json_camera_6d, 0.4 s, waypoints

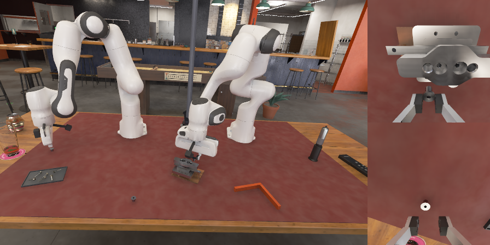R -686 102 982, -6 91 41, 52 38 -76, 30. L 54 164 924, -6 91 41, -91 -21 34, 18. Camera 597, 6 -91 -41
{"right": {"position": [-0.686, 0.102, 0.982], "rotation": [0.853, -0.172, 0.493, 0.519, 0.381, -0.765], "gripper": 0.030}, "left": {"position": [0.054, 0.164, 0.924], "rotation": [-0.400, 0.356, -0.844, -0.915, -0.211, 0.344], "gripper": 0.018}}

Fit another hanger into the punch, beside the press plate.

{"right": {"position": [-0.686, 0.103, 0.982], "rotation": [0.852, -0.169, 0.495, 0.519, 0.384, -0.764], "gripper": 0.030}, "left": {"position": [0.049, 0.171, 0.926], "rotation": [-0.400, 0.357, -0.844, -0.915, -0.211, 0.344], "gripper": 0.008}}
